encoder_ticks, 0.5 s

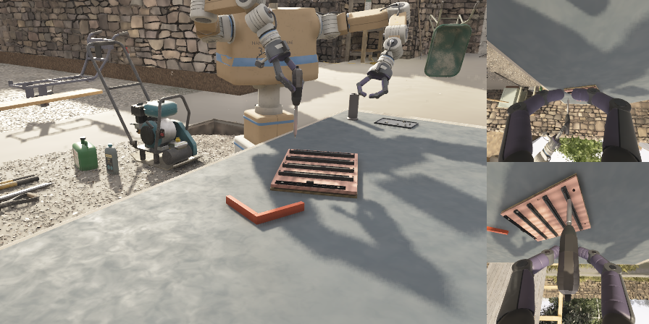R joints 111 27 -103 63 -58 10 15, 634 -221 981, 51 28 -82, -47 88 1, 22, tips 0 -19 145, 0 20 145. L joints 112 53 -124 108 -25 15 -2, 458 183 889, 26 -65 -71, 90 43 -7, 10, tips 0 14 130, 0 -13 131. Torso joints 414. Base. Camera 1783 -871 1196, -87 37 -33, 39 92 0
3316,2357,880,2769,1385,2166,2216,22,0,-19,145,0,20,145,3324,2650,636,3276,1768,2219,2023,10,0,14,130,0,-13,131,414,0,0,2048

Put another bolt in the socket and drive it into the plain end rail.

3265,2370,876,2782,1424,2119,2230,7,0,14,128,0,-24,118,3359,2670,640,3312,1593,2158,1422,10,0,14,131,0,-13,131,418,0,0,2048
